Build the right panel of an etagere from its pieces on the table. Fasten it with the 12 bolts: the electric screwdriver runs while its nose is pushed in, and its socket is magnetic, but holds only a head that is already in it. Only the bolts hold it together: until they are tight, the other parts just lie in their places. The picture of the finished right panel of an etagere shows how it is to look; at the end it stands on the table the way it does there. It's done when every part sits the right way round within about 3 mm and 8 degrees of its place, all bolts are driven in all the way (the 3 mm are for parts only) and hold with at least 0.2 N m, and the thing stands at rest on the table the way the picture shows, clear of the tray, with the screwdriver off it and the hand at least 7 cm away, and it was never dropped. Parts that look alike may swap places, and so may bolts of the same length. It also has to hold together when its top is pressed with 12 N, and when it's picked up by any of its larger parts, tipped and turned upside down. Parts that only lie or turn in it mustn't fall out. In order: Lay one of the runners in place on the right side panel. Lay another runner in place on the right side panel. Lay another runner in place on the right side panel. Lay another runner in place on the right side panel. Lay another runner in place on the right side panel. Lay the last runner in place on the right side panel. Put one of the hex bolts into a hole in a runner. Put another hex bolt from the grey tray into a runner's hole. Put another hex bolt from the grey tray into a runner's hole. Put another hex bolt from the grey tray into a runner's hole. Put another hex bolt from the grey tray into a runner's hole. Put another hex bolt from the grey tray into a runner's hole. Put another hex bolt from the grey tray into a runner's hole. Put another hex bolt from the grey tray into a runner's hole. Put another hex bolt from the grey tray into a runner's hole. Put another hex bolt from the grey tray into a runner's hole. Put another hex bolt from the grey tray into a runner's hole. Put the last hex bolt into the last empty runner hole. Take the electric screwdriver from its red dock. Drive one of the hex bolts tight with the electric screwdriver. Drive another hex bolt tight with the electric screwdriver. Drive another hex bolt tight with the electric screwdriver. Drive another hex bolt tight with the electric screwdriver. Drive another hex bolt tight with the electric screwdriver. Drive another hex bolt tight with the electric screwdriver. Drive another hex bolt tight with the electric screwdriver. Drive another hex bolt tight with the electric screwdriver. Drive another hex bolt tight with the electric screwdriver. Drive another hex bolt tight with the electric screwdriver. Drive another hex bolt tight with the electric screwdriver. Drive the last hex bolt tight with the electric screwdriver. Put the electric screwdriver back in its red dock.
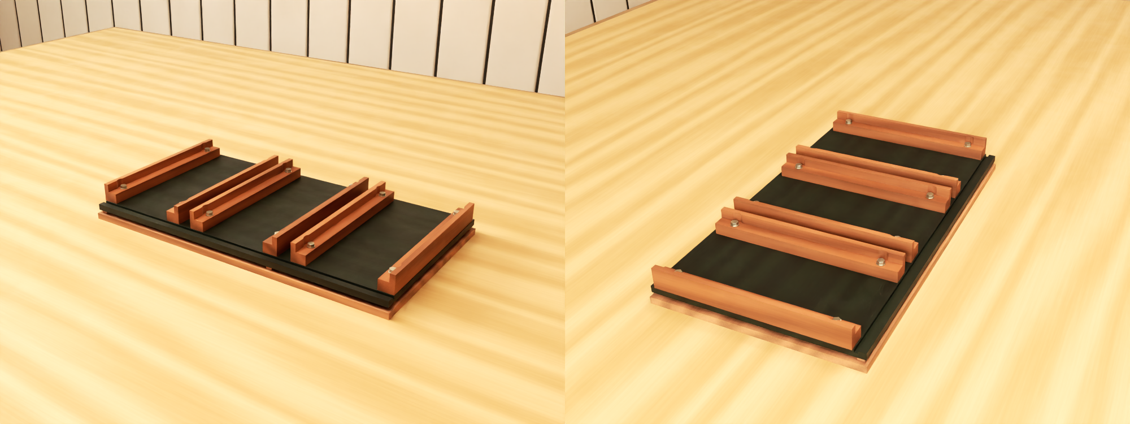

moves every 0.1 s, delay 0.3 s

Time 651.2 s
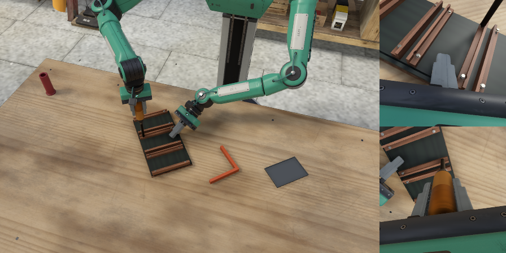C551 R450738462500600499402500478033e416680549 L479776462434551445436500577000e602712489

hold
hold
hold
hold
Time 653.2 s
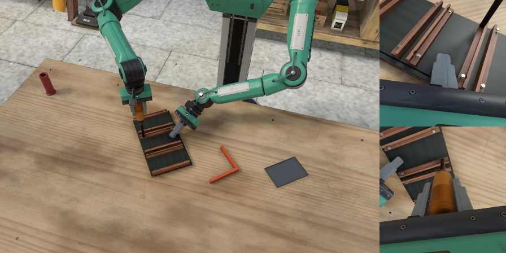C551 R450739462500600499402500478033e416680549 L479776462434551445436500577000e602712489

hold
hold
hold
hold
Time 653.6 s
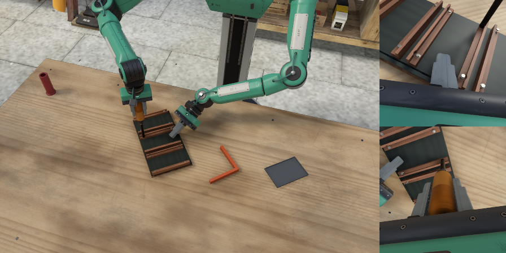C551 R450739462500600499403500477033e416680549 L479776462434551445436500577000e602712489

hold
hold
R500502501
R500500501
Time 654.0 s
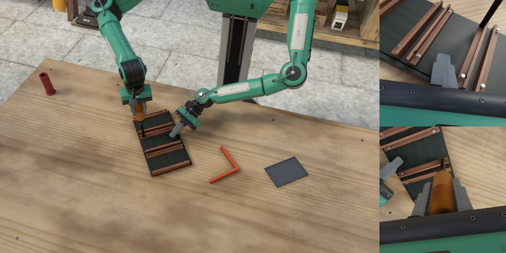C551 R450739462500600499402500478033e416680549 L479776462434551445436500577000e602712489

R500496501
R500492501
R500489502
R499485504
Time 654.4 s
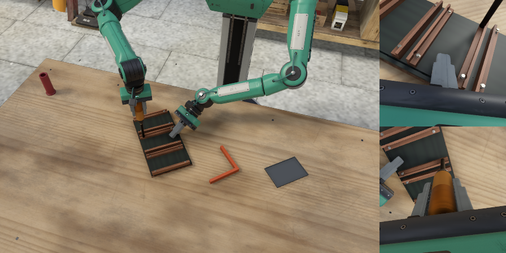C551 R450739462500600499402500478033e416680550 L479776462434551445436500577000e602712489

R498487512
R497489520
R496493522
R497498517
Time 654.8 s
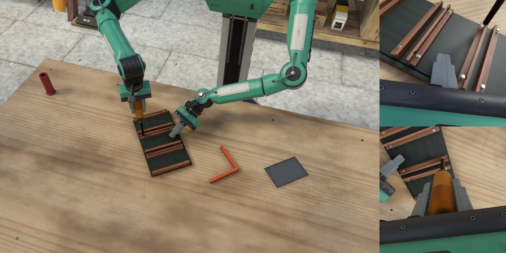C551 R449735463500600499402500478033e415678550 L479776462434551445436500577000e602712489

R499500509
R500499503
hold
hold
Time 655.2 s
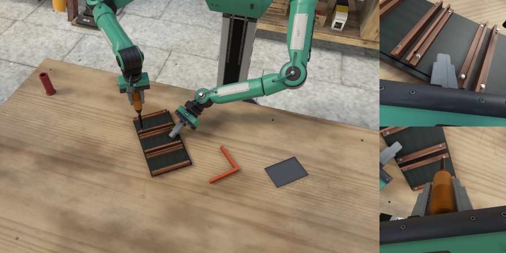C551 R448732471500600499402500478033e410677557 L479776462434551445436500577000e602712489

hold
hold
hold
hold
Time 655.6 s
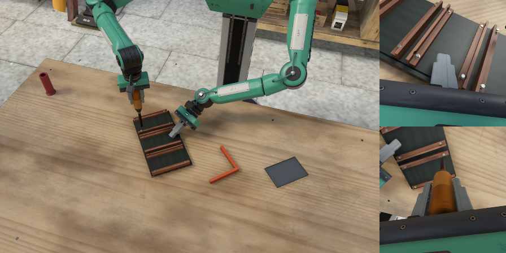C551 R448732472500600500402500478033e410677558 L479776462434551445436500577000e602712489

hold
hold
hold
hold
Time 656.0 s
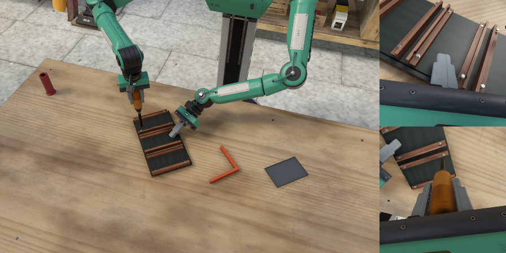C551 R448732472500600499402500478033e410677558 L479776462434551445436500577000e602712489

hold
hold
hold
hold
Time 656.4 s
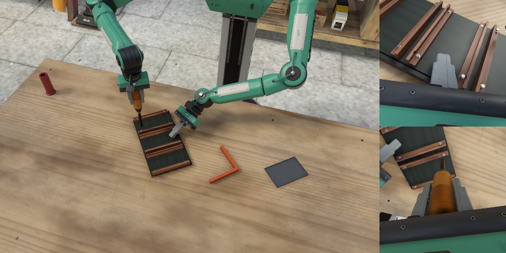C551 R448732472500600499402500478033e410677558 L479776462434551445436500577000e602712489

hold
hold
hold
hold
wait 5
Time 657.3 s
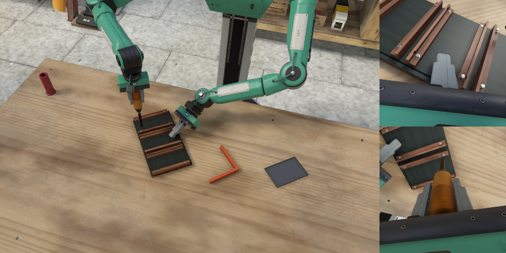C551 R448732472500600499402500478033e410677558 L479776462434551445436500577000e602712489

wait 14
R500501495
R499503490
R500504491
R501504496
R501503499
R501502500
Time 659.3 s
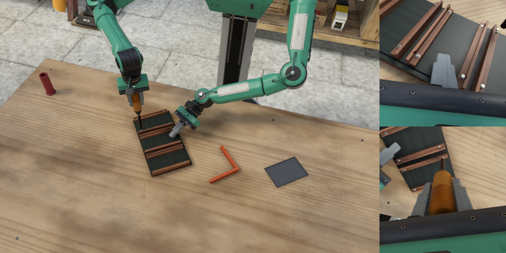C551 R447734470500600500402500478033e411677556 L479776462434551445436500577000e602712489

R501502501
R500502502
R500501502
hold
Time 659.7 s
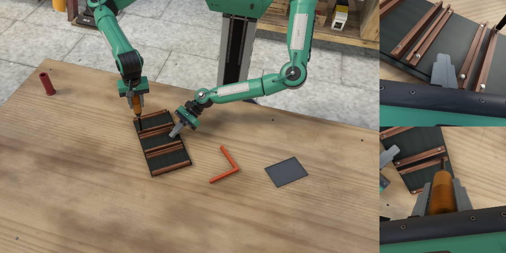C551 R447736469500600499402500478033e411678555 L479776462434551445436500577000e602712489

R501502502
hold
hold
hold
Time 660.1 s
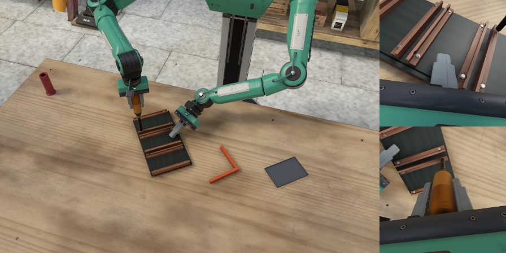C551 R447736469500600499402500478033e411678556 L479776462434551445436500577000e602712489

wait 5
R500503501
R500504501
R500505501
R500505501
R500505500
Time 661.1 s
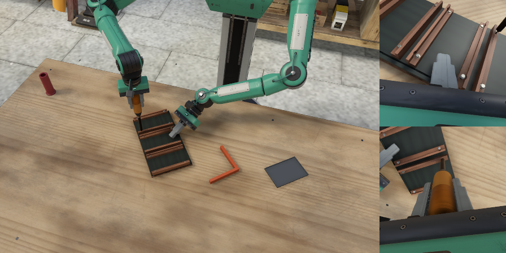C551 R447736470500600499402500478033e411678556 L479776462434551445436500577000e602712489

R501505500
hold
R501505501
hold
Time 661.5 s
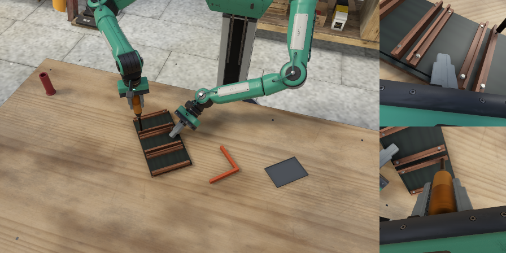C551 R447737470501600499402501478033e411679556 L479776462434551445436500577000e602712489

hold
R500504500
hold
hold
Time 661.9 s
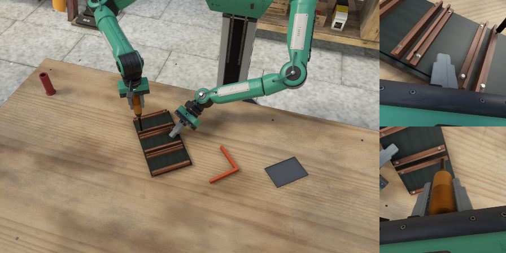C551 R447737470500600499402500478033e411679556 L479776462434551445436500577000e602712489

hold
hold
hold
R501505501
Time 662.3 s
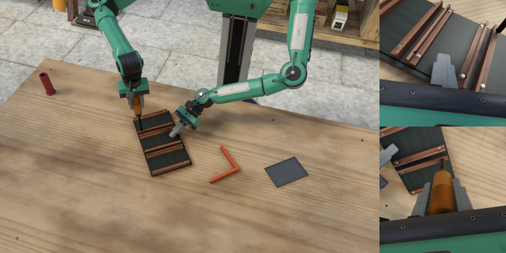C551 R447738470501600499402500478033e411679556 L479776462434551445436500577000e602712489

hold
R501505500
hold
hold
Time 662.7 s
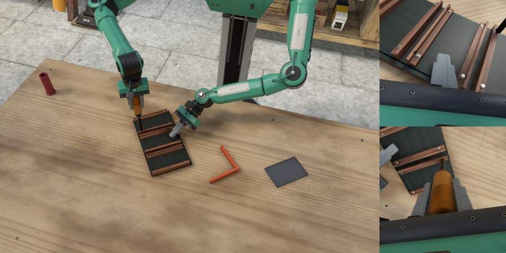C551 R447738470500600499402500478033e411679556 L479776462434551445436500577000e602712489

R501505500
hold
R501506501
hold
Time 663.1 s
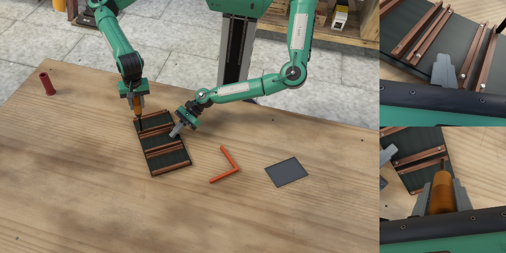C551 R447738470500600499402500478033e412679556 L479776462434551445436500577000e602712489

hold
hold
R500506500
hold
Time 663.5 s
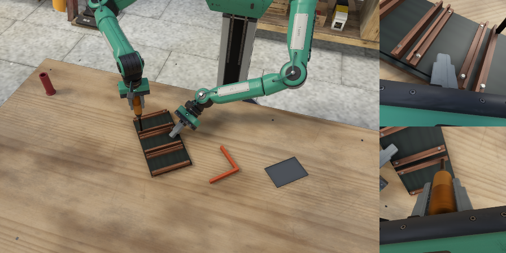C551 R447738470500600499402500478033e412679556 L479776462434551445436500577000e602712489

hold
hold
hold
hold
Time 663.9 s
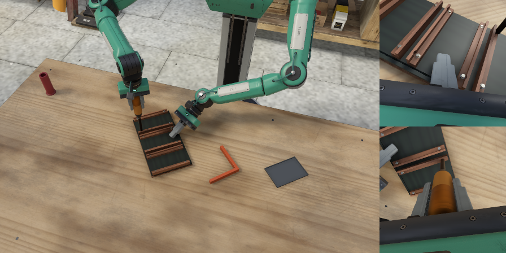C551 R447738470500600499402500478033e412679556 L479776462434551445436500577000e602712489

hold
hold
hold
R501505501
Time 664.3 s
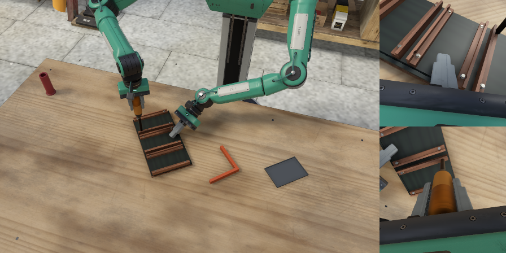C551 R447739470500600499402500478033e412679556 L479776462434551445436500577000e602712489

hold
R500506501
hold
hold
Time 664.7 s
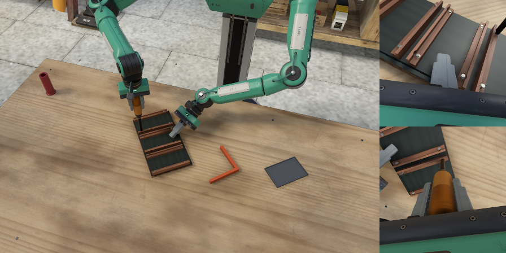C551 R447739470500600499402500478033e412679556 L479776462434551445436500577000e602712489

hold
hold
hold
hold
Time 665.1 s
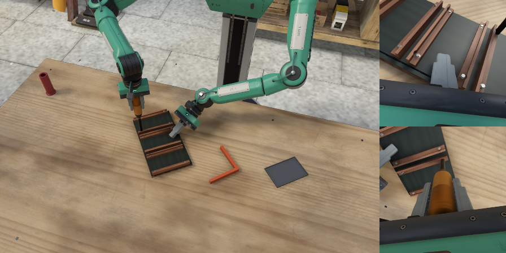C551 R447739470500600499402500478033e411680556 L479776462434551445436500577000e602712489

hold
hold
hold
hold
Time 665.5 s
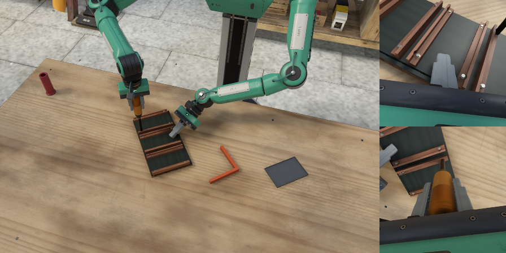C551 R447739470500600499402500478033e411680556 L479776462434551445436500577000e602712489

hold
hold
hold
hold
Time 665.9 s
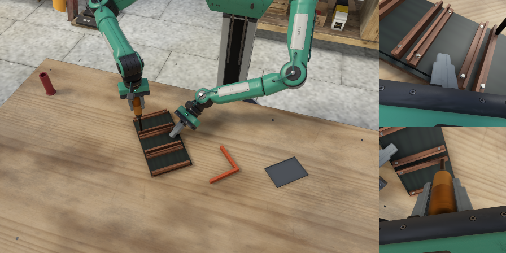C551 R447739470500600499403500478033e412680556 L479776462434551445436500577000e602712489

hold
hold
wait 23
R500505500
hold
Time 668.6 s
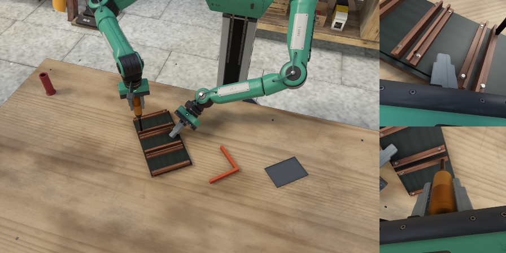C551 R447739470500600499402500478033e412680556 L479776462434551445436500577000e602712489

hold
hold
hold
R500503501
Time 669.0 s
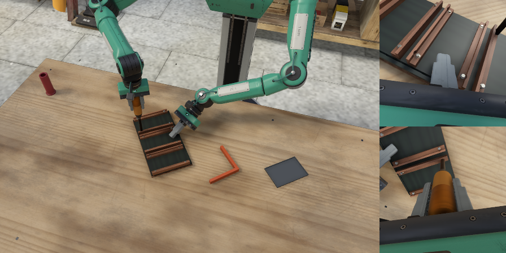C551 R447739470501600499402500478033e412680556 L479776462434551445436500577000e602712489

R500500501
R501496500
R501491500
R500488503
R498484508
R495488520
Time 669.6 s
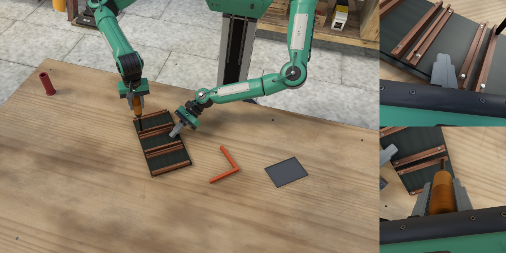C551 R447738470501600499402500478033e411679556 L479776462434551445436500577000e602712489

R491492533
R490495537
R491496533
R494498522
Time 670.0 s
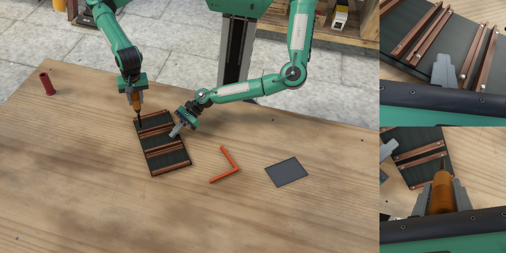C551 R446733474500600499402500478033e409677560 L479776462434551445436500577000e602712489

R497500513
R499500506
R500499502 L503511500
hold
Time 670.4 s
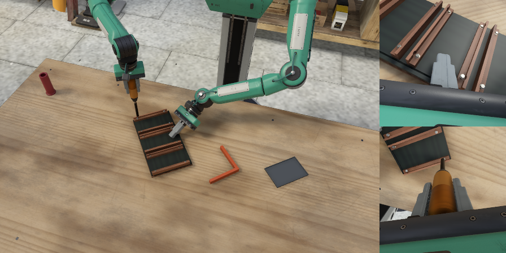C551 R442732488500600499402500478033e403675572 L479776462434551445436500577000e602712489

hold
hold
hold
hold
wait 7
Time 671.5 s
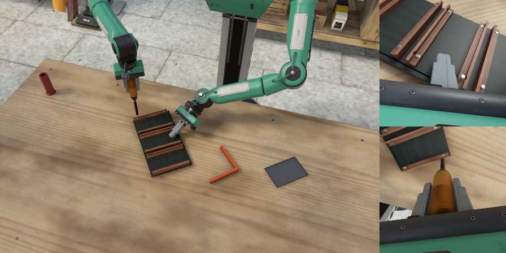C551 R441733489500600499402500478033e402675574 L479776462434551445436500577000e602713489

hold
hold
hold
hold
L504510501
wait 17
R501500497
R500503493
R500504494
R501503497
R501502499
R500502499
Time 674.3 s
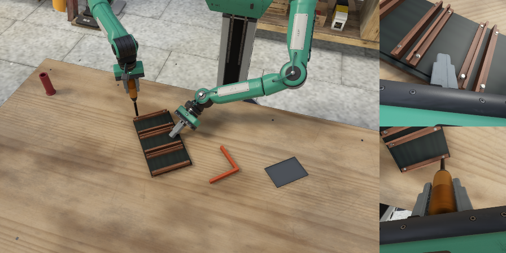C551 R441734488500600500402500478033e403675573 L479776462434551445436500577000e602712489

R500502500
R500501500
R500501501
R500501501
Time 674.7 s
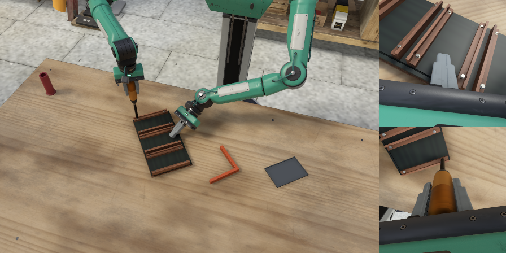C551 R441735487500600499402500478033e403676572 L479776462434551445436500577000e602712489

hold
hold
R501500500
hold
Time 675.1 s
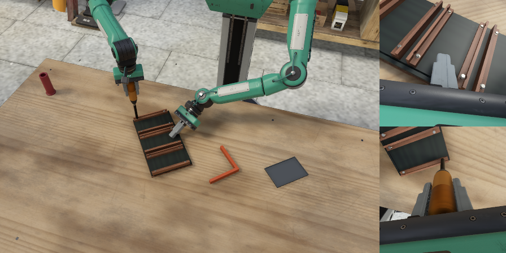C551 R441736487501600499402500478033e403676573 L479776462434551445436500577000e602712489

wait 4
R500500500
R500501500
R500503501
R501504501
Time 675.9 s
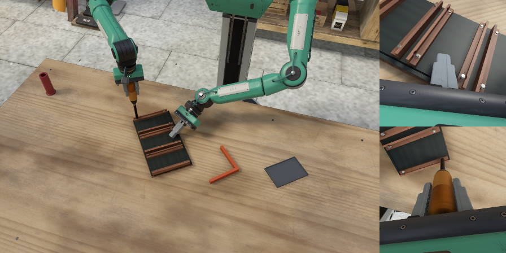C551 R441736487500600500402500478033e403676573 L479776462434551445436500577000e602712489

R501504501
R501505500
R500505500
hold
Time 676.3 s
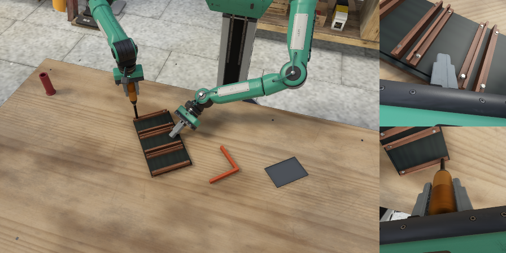C551 R441737488501600499402501478033e403677573 L479776462434551445436500577000e602712489

R500504500
hold
R501504500
hold
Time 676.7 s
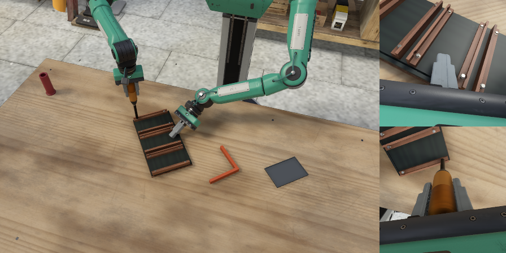C551 R441737487501600499402501478033e403677573 L479776462434551445436500577000e602712489

hold
hold
hold
hold
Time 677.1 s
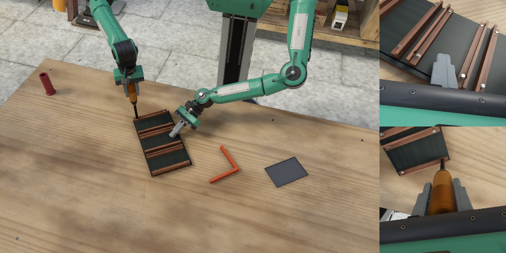C551 R441738487501600499402500478033e403677573 L479776462434551445436500577000e602712489

hold
R500504501
hold
R500504500
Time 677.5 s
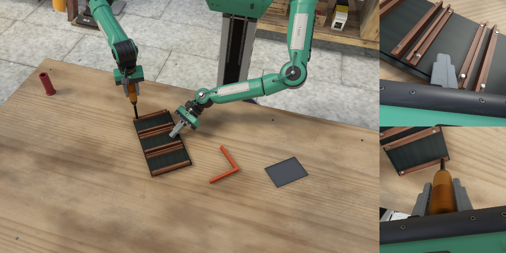C551 R441738487501600499402500478033e403677573 L479776462434551445436500577000e602712489

R500504500
R500505500
hold
hold
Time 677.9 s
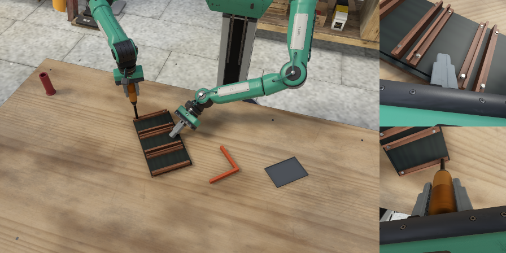C551 R441738488501600499402501478033e403677573 L479776462434551445436500577000e602712489

hold
R501505500
hold
hold
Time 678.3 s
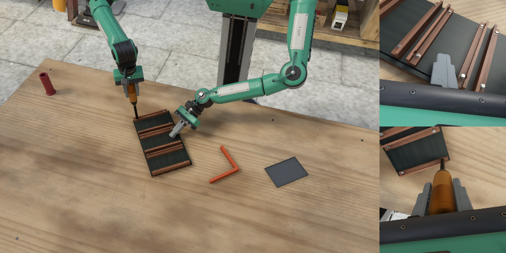C551 R441738487501600499402501478033e403677573 L479776462434551445436500577000e602712489

R500505501
hold
hold
R501505500
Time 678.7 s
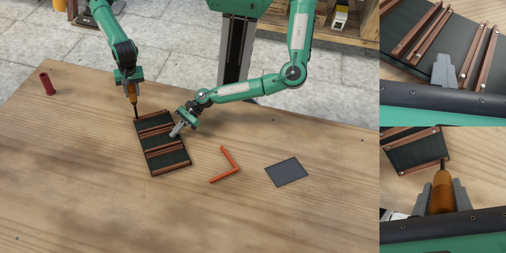C551 R441738487501600499402500478033e403677573 L479776462434551445436500577000e602712489

hold
hold
R500505500
hold
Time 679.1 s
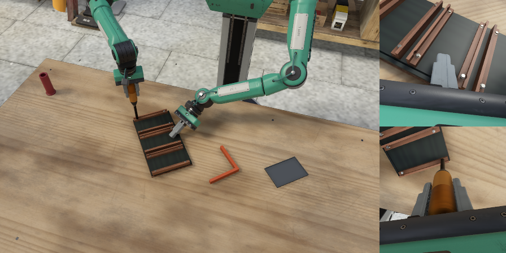C551 R441739487501600499402500478033e403677573 L479776462434551445436500577000e602712489

R500505501
hold
hold
R501505500
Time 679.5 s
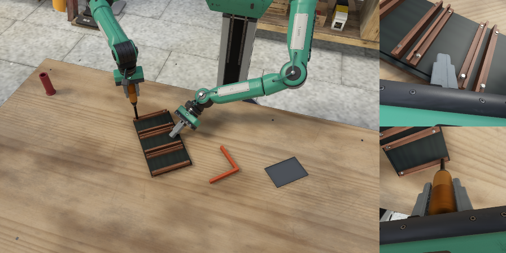C551 R441739487501600500402501478033e403677573 L479776462434551445436500577000e602712489

hold
hold
hold
R501505500
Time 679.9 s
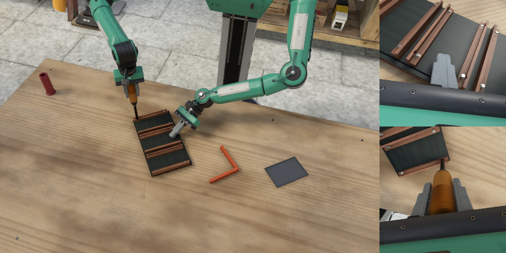C551 R441739487501600499402500478033e403677573 L479776462434551445436500577000e602712489

hold
R500505500
hold
hold
